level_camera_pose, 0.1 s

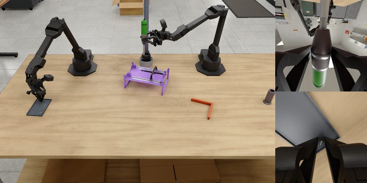R -604 941 1092, 1 100 1, -73 0 68, 12. L 27 652 1338, -97 -10 -23, 23 0 -97, 36. Camera 956, -1 63 78, 100 1 0
R349735523501600501427500568012 L507663584403490477523500403036

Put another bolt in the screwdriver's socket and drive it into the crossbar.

R349735523501600501427500568009 L507663584403490477523500403026
